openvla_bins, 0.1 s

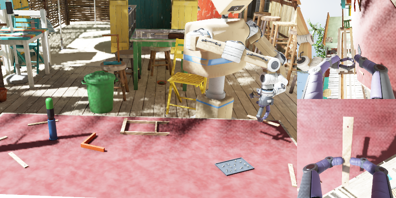R 596 115 1662, 0 93 36, 70 -26 67, 13, tips 0 -15 129, 0 14 129. L 636 -7 1832, -74 25 -63, 0 93 37, 36, tips 0 27 146, 0 -26 147. Base. Camera 828, 0 -93 -37

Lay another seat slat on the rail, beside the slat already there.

127 116 138 129 129 128 0 128 128 128 128 128 128 128 128 128 128 128 128 72 128 128 128 128 128 128 128 128 128
